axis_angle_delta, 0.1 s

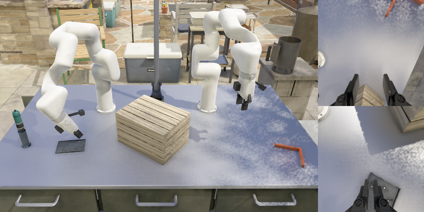R 407 -421 65, -27 40 -88, 81 58 1, 10. L 401 431 249, 0 0 -100, 98 17 0, 50. Camera 1581 5 976, -85 1 -53, 1 100 0

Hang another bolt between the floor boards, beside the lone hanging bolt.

right position: 0.1 -0.2 -1.4; rotation: -0.16 0.28 -0.95 1.5
